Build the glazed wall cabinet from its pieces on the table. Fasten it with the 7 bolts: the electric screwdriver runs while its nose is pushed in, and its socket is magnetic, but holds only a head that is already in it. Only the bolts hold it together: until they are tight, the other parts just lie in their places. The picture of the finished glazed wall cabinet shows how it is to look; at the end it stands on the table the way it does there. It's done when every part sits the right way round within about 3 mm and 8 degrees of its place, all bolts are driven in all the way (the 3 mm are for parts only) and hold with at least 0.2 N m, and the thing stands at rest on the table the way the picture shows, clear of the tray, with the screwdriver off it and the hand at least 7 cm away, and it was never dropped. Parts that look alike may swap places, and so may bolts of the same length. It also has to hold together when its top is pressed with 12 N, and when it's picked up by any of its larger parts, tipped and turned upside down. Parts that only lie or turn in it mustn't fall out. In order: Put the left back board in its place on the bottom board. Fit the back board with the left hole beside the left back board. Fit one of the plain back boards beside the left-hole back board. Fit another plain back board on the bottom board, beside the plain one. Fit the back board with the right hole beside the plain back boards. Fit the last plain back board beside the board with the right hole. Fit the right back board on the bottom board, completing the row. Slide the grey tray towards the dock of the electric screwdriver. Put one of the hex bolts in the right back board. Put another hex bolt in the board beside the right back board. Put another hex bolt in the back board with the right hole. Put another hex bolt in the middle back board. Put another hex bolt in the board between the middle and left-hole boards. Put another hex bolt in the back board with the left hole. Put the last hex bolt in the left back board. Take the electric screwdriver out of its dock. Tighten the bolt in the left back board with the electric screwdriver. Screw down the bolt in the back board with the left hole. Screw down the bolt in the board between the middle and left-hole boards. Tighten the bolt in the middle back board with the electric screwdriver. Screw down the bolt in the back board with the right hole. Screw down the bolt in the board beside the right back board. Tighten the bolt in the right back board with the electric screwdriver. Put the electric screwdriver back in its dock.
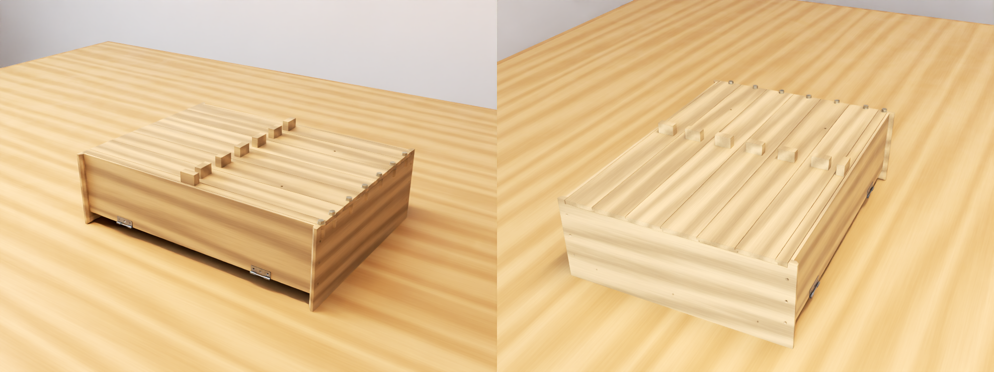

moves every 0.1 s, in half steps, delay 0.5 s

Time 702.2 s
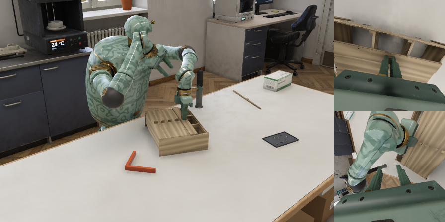C524 R505632650557576529451561437039e445639589 L522687635499600500525500403007e529625707

hold
hold
hold
hold
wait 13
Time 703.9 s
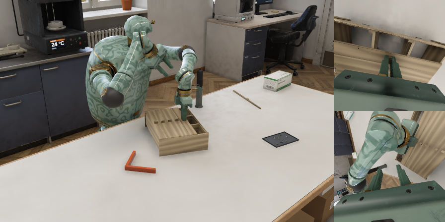C524 R505632650557576529451561437039e445639589 L522688635499600500525500403007e529625707

hold
hold
hold
hold
hold
hold
hold
hold
hold
hold
hold
hold
hold
hold
hold
hold
hold
hold
hold
hold
hold
hold
hold
hold
hold
hold
hold
hold
hold
hold
hold
hold
hold
hold
hold
hold
hold
hold
L498498501500500500515
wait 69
R498496501e493492499 L500496500
R496484502e478470498 L498482501
R495466503499500498500e466446500 L496464502499500498500e490484503
R494450505e462432504 L496450502e484478504
R495442503e463428508 L499444503e475468504
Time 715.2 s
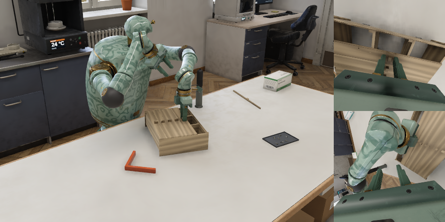C524 R505632650557576529451561437039e445639589 L522688635499600500525500403022e529625707

R498440501e467430510 L498442501e470464502
R500442500e471432513 L498442501e467466501
R502450499e477442512 L500450500e469472501
R502460499e481454510 L500462500e470482500
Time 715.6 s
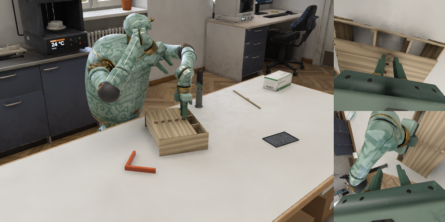C524 R504625650558576529451561437039e439629589 L522681635500600500525500403022e527622707

R502476499 L500478500e477496499
R504494498 L503494501500500500500
R502500499
R500500500501500502500
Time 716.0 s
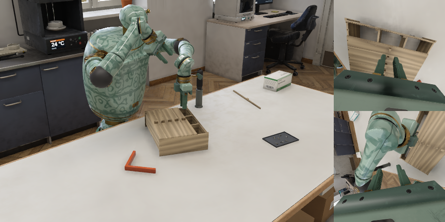C524 R504613650558576529451561437039e433614591 L522669635500600500525500403022e521614707

L500496500
hold
hold
hold
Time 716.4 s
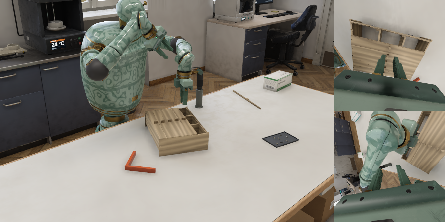C524 R505611650558576529451561437039e431611592 L522667635499600500525501403022e518614707

hold
hold
hold
hold
